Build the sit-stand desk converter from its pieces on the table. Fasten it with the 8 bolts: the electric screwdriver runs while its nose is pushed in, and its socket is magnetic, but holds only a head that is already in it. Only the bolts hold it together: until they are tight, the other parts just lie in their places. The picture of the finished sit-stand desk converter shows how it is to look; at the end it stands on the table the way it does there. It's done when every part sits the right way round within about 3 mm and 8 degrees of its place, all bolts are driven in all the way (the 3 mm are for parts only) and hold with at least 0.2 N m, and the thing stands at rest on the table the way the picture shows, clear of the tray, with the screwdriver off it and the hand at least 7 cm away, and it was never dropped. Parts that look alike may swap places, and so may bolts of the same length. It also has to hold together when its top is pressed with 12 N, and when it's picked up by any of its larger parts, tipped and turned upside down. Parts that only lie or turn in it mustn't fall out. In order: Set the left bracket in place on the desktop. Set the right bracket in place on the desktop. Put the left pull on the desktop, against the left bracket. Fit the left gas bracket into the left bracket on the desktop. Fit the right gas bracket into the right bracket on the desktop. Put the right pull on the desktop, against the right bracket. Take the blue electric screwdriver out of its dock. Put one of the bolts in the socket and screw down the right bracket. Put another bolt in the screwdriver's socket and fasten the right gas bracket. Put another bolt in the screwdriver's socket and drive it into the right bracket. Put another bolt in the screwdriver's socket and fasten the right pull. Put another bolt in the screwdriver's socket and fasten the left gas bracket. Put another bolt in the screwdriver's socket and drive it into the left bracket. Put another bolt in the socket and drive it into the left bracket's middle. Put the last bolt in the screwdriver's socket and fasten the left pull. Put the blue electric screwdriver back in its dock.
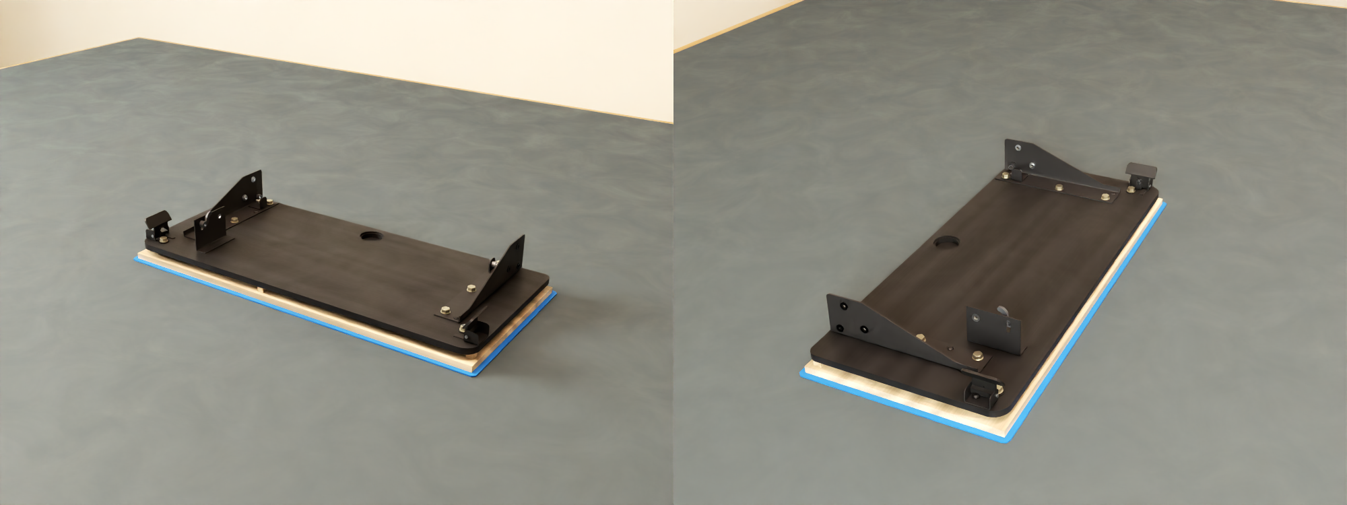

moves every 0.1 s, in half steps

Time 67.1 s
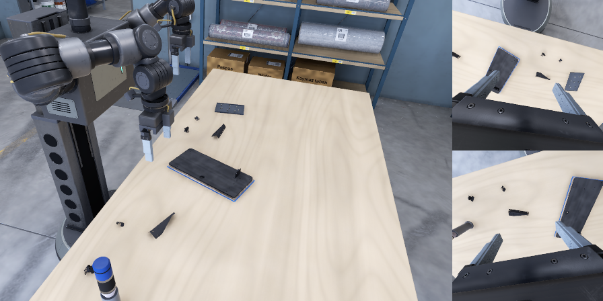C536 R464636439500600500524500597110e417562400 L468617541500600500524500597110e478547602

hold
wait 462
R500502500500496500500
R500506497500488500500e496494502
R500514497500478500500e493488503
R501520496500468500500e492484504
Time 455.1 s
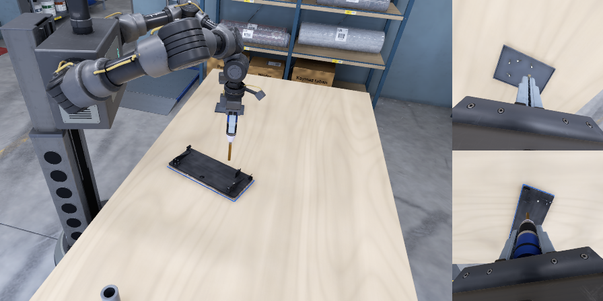C536 R516646490500600500491500400035e483560439 L516685620501600490401500488002e462592647

R461466592500560500500e495468568 L474486405458500497500
R460464590500560500500 L471490393451502497500
R461464588500558500500e490474569 L471490386449502495500
R463468586500560500500e485470573 L471490383447500494500
R463468586500560500500 L471488383447500494500
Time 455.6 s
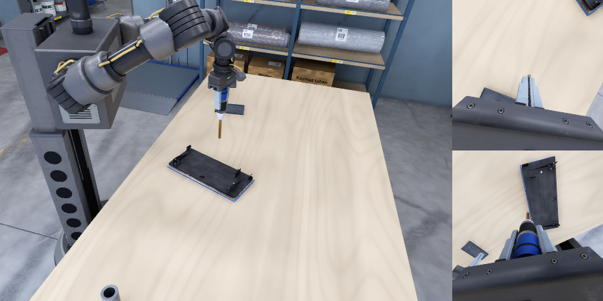C536 R507638511500600500446500416035e481552457 L510683596504590456401500489002e454600656

R464470588502558501500e489486571 L471488386446500493500
R467474580502552501500e482484566 L471488386445500495500
R471484568500546500500e481484560 L471488386445500495500
R478494551500536500500 L472488389447500494500
R484500536500524500500 L470486387447500494500
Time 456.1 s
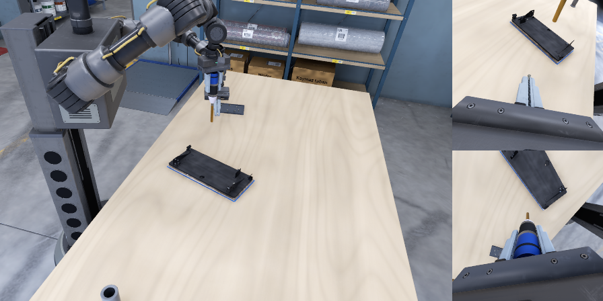C536 R498632532500600500413500451035e478549473 L502679564508557418401500490002e449618659

R492506519500514500500 L471488393450500494500e497578483
R497508508 L475488401456500496500
R499506502 L483490414465500497500
L489494426475500497500
L493498441484498498500
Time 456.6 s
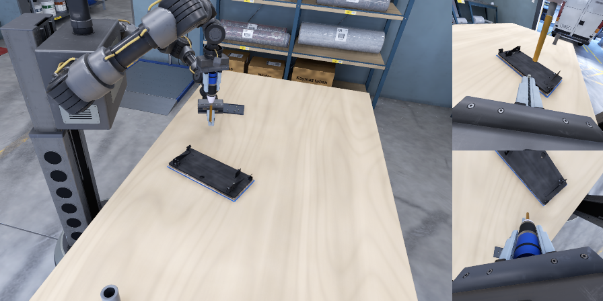C536 R497634535500600500410500457035e478551476 L497676540509526404400500490002e451635653

L499498457
L501498471
L502500484
L500500490
hold
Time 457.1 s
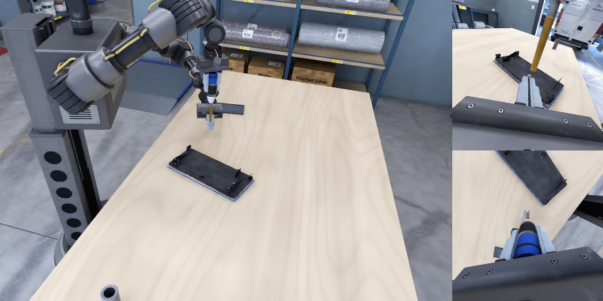C536 R497634534500600500410500457035e478551476 L497676533510523403401500489002e453638649

hold
hold
hold
hold
hold
hold
L500500500
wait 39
R498500499
R500502497
R502506494
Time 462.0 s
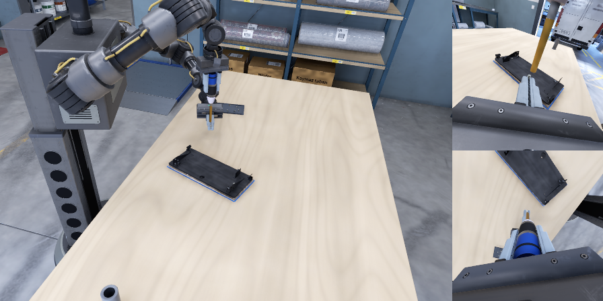C536 R497635534500600500410500457035e478551476 L497676533510523403401500489002e453638648

R505510494
R505510494
R502508494
R501506496
R498506499
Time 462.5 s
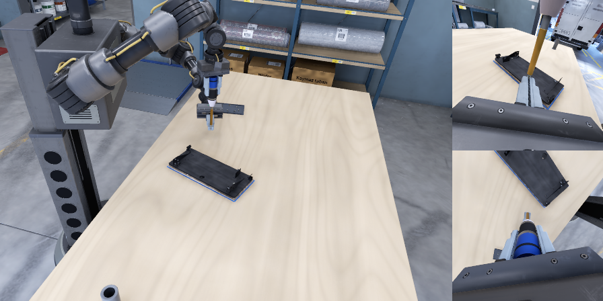C536 R497638533500600500410500457035e480553475 L497676533510523403401500489002e453638648

R498504499
R498502499
R500500500
hold
R500498500
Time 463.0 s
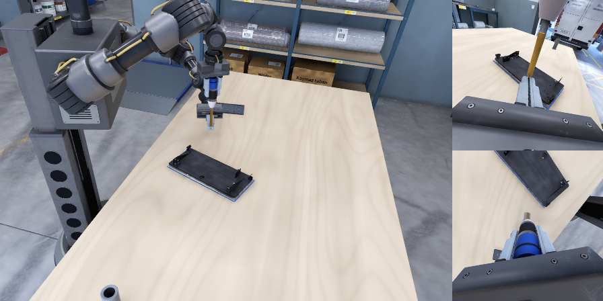C536 R497638533500600500410500457035e480554475 L497676533510523403401500489002e453638648

R499498502501500498500
hold
R497498500 L498498499498502499500
R498498499
R500498497
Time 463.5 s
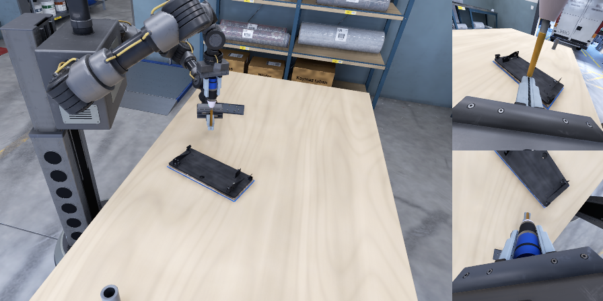C536 R497638533500600500410500457035e480553475 L497676533510522403400500490002e453638648

hold
R500500500
R502500501500476500500e495492504
R500500503500440500500
R499500502501418498500
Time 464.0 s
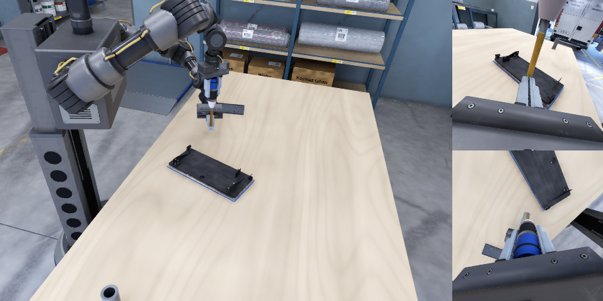C536 R497639533500600500424499435035e479552475 L497676533510522403400500490002e453638648

R498500499501412498500
R500498500500412500500e487480505
R500500500500414500500
R499498502501412498500
R499498502501412498500
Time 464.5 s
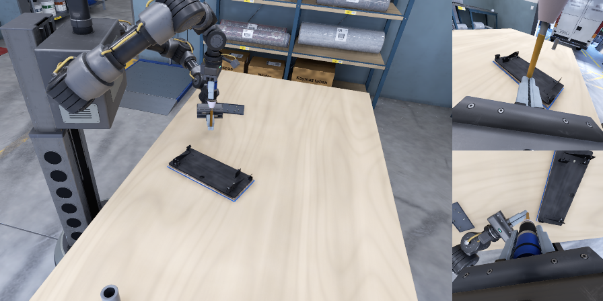C536 R497639533500600500492500400035e476548476 L497676533510522403400500490001e453638648

R500498500501426498500e485484507
R501500498501444498500
R500500500501468498500
hold
hold
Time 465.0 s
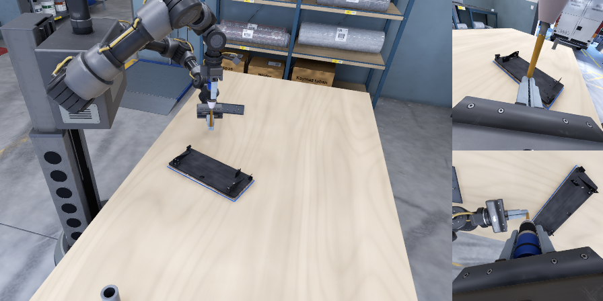C536 R497639533500600500527500404035e474546477 L497676533510522403400500490001e453638648

hold
hold
hold
hold
hold
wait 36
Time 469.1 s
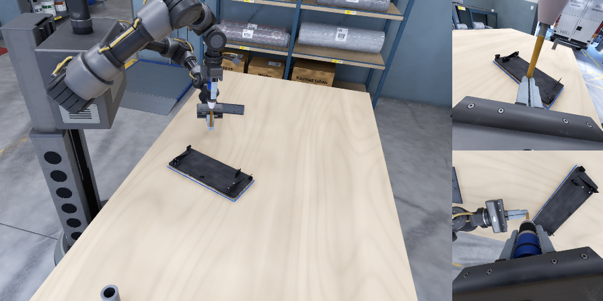C536 R497639533500600500526500404035e474546477 L497676533510522403400500490001e453638648

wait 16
L500500500500500500514
L500500500500500500513
hold
hold
hold
R500496500
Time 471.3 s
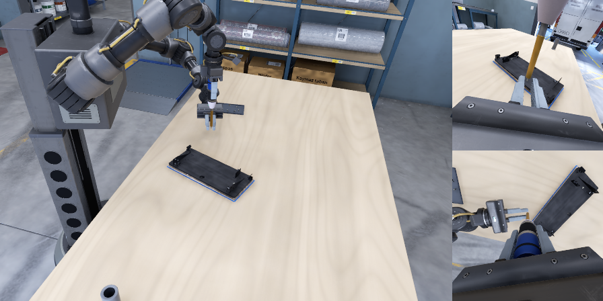C536 R498639533501600500526500404035e474546477 L497676533510522403400500490014e453638648

hold
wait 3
L499500502
R498494499 L498498506
R500490497 L498496513
R500486493 L496492522
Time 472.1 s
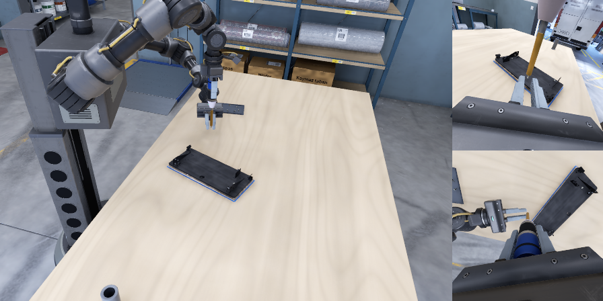C536 R498638533500600500527500404035e474546476 L497676535510522403400500490014e453638649

R503484482 L497492532500498503500
R507486466 L497492545505496511500
R514494446499500502500 L499494553506494522504
R520504424 L502498558510488537500
R523510406e505496427 L507504562516482553500
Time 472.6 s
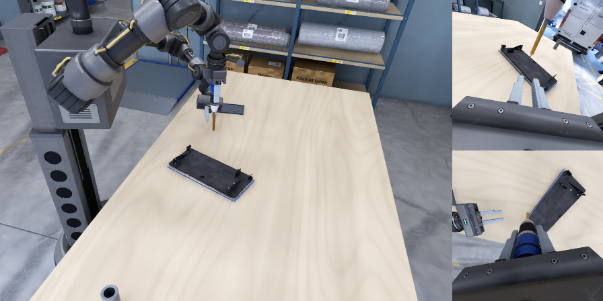C536 R500637522500600500526500404035e475544467 L497675546511528405402485485018e447633657

R525514397 L509506566521476567500
R526514395 L509508566522470575500
R525516397 L509510570526464577500
R526516398e506522413 L510510571526458577500
R526516398e510538407 L512510573525452575500
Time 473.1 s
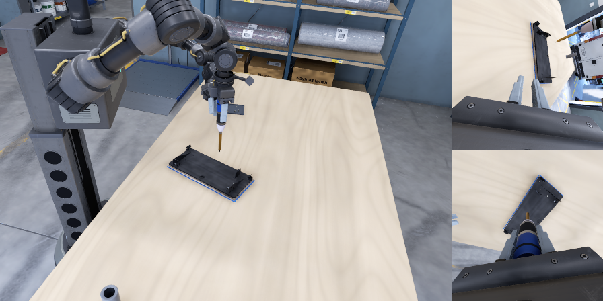C536 R507641496500600500526500404035e476546446 L499677564510553416438437453018e444622662

R525518397 L511512570526450573504
R525518397e500540414 L511510570527446569500e509458501
R523518403 L510508571527442566500
R518522417 L511508574527438561500
R515524434 L512510575528434560500
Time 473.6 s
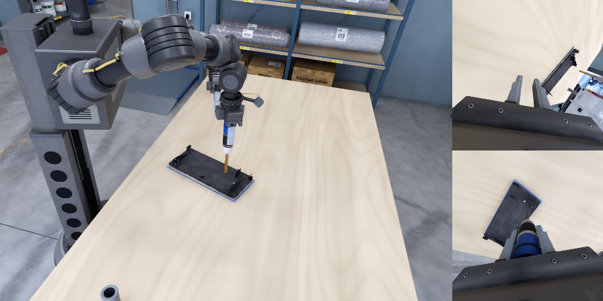C536 R514648469500600500526500404035e477556425 L502680584508577437520437425022e445613663

R512524457 L512510575528430554500
R506522475e505526476 L512510573528428550500
R503516490 L511508574529424545500
R500510497 L510508571530424541505
L510508571529422538500e522476484
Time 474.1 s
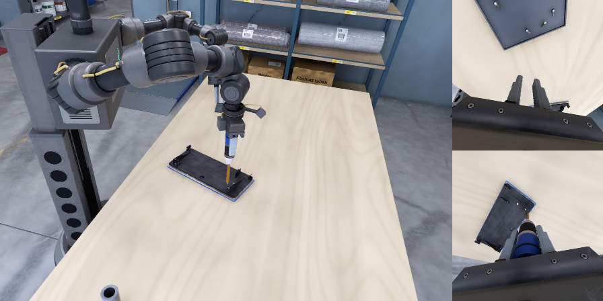C536 R516653464500600500526500404035e477561420 L505682603506593463584475451026e449607661

Re501502498 L509508573530420534503e524464480
L509504573530418527500e522454479
Re503492500 L510502571532418521500e521448478
L508512567530424517500e523460475
L507516562526430511500e522474476
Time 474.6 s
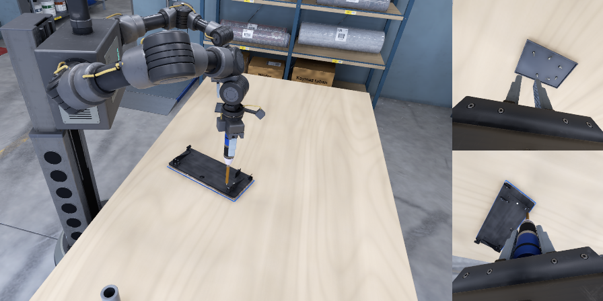C536 R515653464500600500526500404035e478562420 L507684622502600491599500516025e454598656

Re498496499 L508518547521446508500e521482478
L503532534514462505500e518496481
L500542520509478501500
L501540508506490499500
L496544502
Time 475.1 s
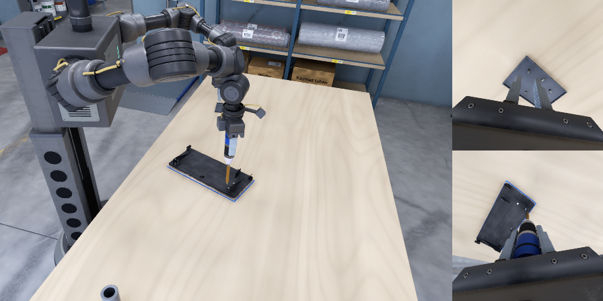C536 R515653464500600500526500404035e478561420 L508693628500600501591500541025e458598652

L500532500500500500500
L500522500
L500514500
hold
hold
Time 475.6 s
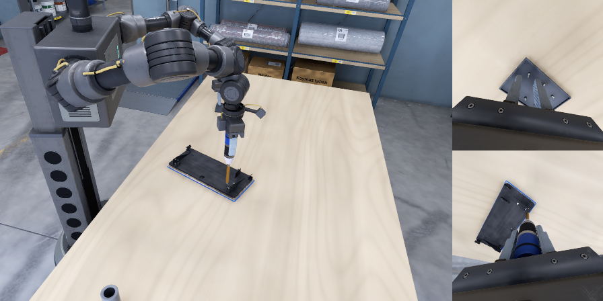C536 R515653464500600500526500404035e478561420 L508697628499600500591500540025e459601651

hold
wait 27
L500500500500500500495
R500502500 L500502500
R500506500 L498504499500500500487
R500514500 L498508499
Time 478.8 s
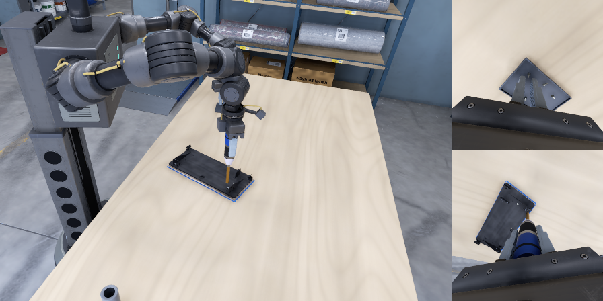C536 R516654464500600500526500404035e478561420 L508698628499600500591500540012e459601651

R500520500 L500512497
R498522499 L501514498
R498522499 L501514498
R500518500 L500510500
R499514502 L500506500500500500488
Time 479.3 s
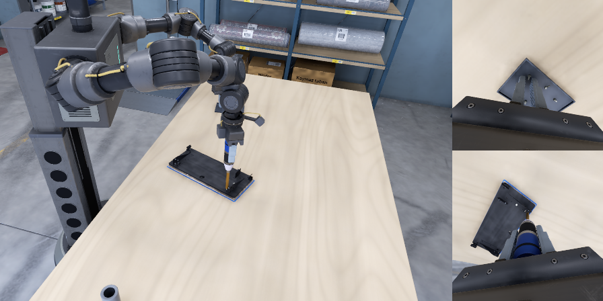C536 R516660464500600500526500404035e480565420 L508701628499600500591500540012e460603650

R499506502e503514495 L500502500
R499504502
R500504500 L497502500
hold
hold
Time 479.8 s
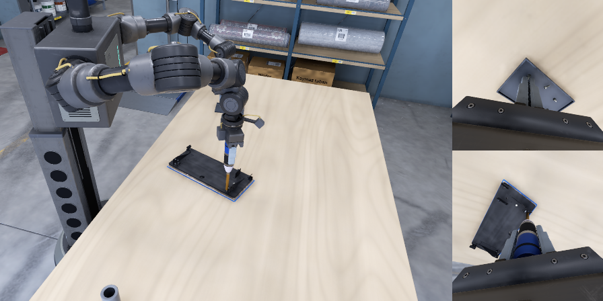C536 R516661464500600500526500404035e481567419 L508701628500600500591500540002e460604651

hold
R500498500
hold
hold
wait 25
R500502500
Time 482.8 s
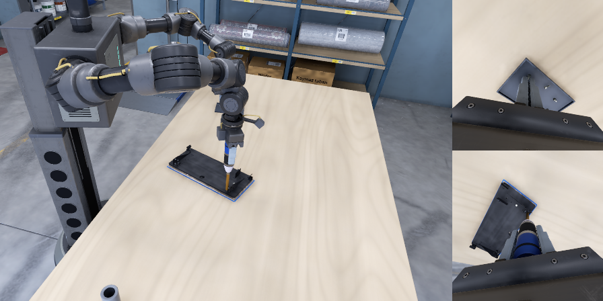C536 R516662464500600500526500404035e481568419 L508701628500600500591500540002e460604651

R498504499
R498504499
R500504500
R500506500
hold
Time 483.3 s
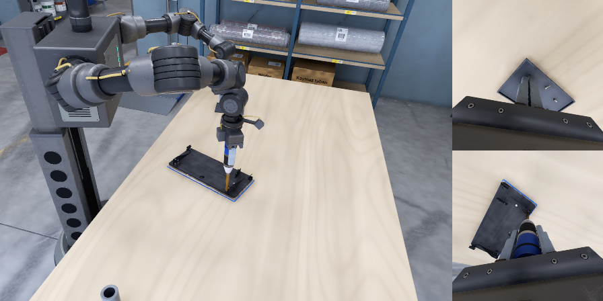C536 R516662464500600500526500404035e481568419 L508701628500600500591500540002e460604651

R500506500
hold
hold
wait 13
L500498500
R500506500 L500494500
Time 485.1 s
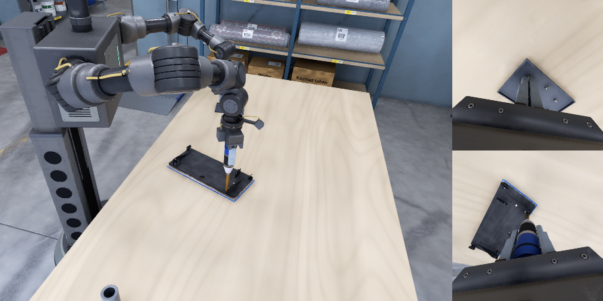C536 R516663464500600500526500404035e481568419 L508701628499600500591500540002e460604651

R500508500 L502484501
L502474501
R498508499 L500464500
L501458498
L501454496500502500500
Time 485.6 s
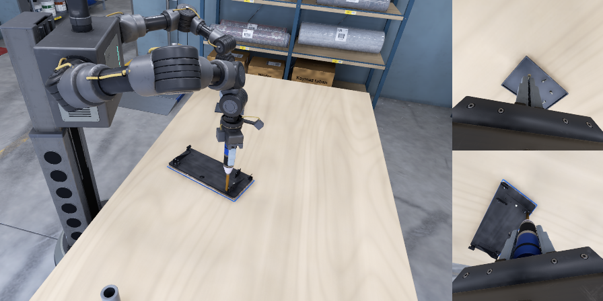C536 R515663464500600500526500404035e481568419 L508693628500600500591500540002e459600652

L499456494497506500500
L499462484494518498500
R500508500 L497470473488530496500
L494478457482548494500e486484512
L494486444477562491500
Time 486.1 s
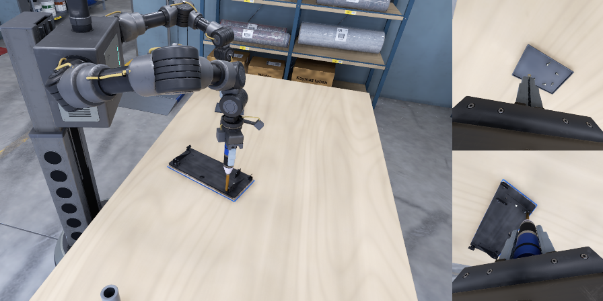C536 R516663464500600500526500404035e482569419 L507684621502600490599500514002e456594654

L493492431473574486500
R501508498 L489496426471580482500
L490496424470582476500
R498508499 L490494424469580471500e484510516
L490496424470578466500
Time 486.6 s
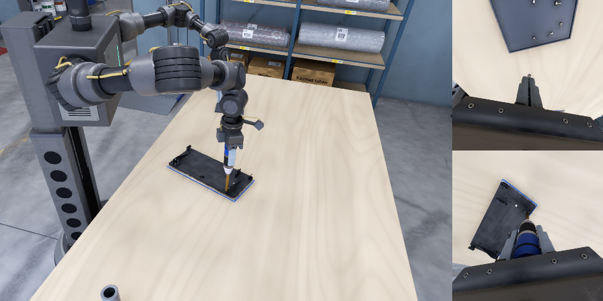C536 R516663464500600500526500404035e482568419 L505683602505593463583475449002e452596658

L490496424471578462500
R501508498 L490496424472576457500
L490492424471572452500
L489494426470568449500
L489494426471568445500
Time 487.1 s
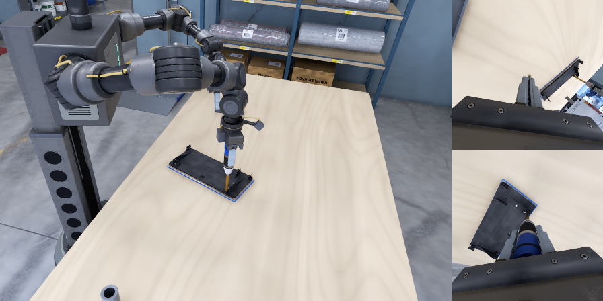C536 R516664464500600500526500404035e482568419 L502681582508578438519437425002e449602660

R500508500 L490492424472564440500e496528502
L490494424474560437500
L489492426475556433500
L491490427474552430500
R500508497 L490492429474548427500
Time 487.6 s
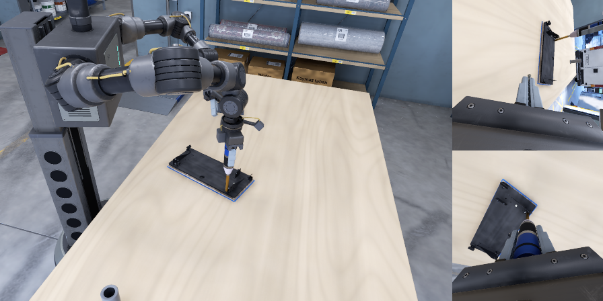C536 R516664464500600500526500404035e482569419 L500679563510556418444435449002e450610660

L491492427473544424500
L490492429474538423500e511544481
R500508500 L490492429474536423500
L490492431478530428500
R501508498500502500500 L494494437482522440500
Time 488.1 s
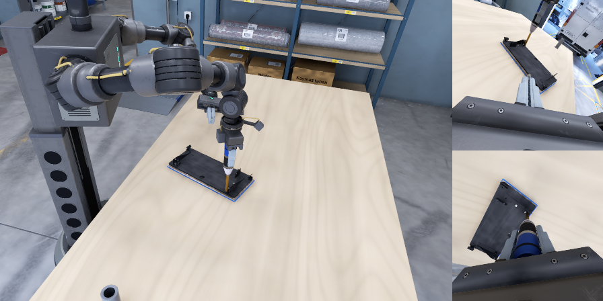C536 R516664464500600500527500404035e482569419 L497677545510530405403481483002e453621654

L498494442487514453500
L499498447489508467500
L502500457493504483500
L502502467497502493500
L504500478
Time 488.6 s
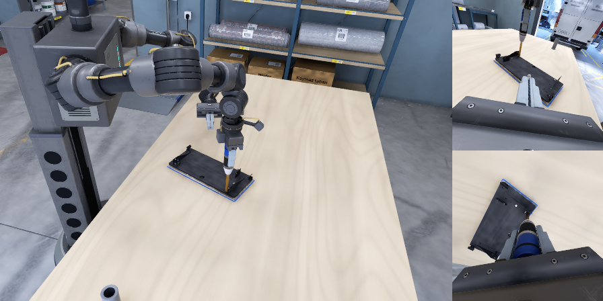C536 R516664464500600500527500404035e482569419 L497676535510522403401500490002e457628647

L502500487
L503500492
hold
hold
hold
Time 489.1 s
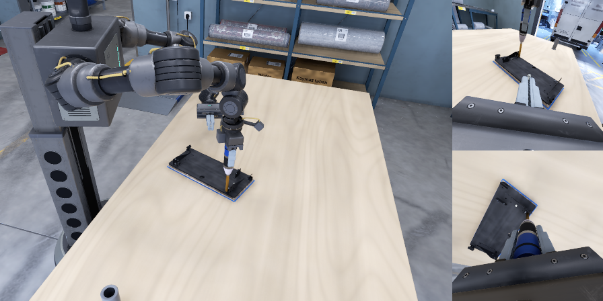C536 R516664464500600500527500404035e482569419 L497676533510522403401500490002e458629646

hold
L500500500
hold
hold
hold
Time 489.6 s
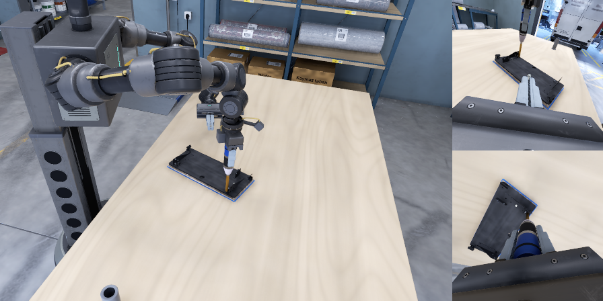C536 R516664464500600500527500404035e482569419 L497676533510522403401500490002e458628646

hold
hold
R500504500
R500502500
R500498500
